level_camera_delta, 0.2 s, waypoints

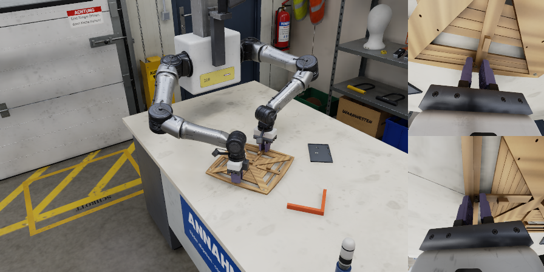R 84 868 1119, 0 100 0, 38 0 92, 17. L 233 870 1342, 0 100 0, -83 0 56, 17. Base. Camera 896, -3 51 86, 100 6 0

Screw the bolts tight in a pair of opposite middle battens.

R500500500500500500500 L500500500500444500500 B500500500
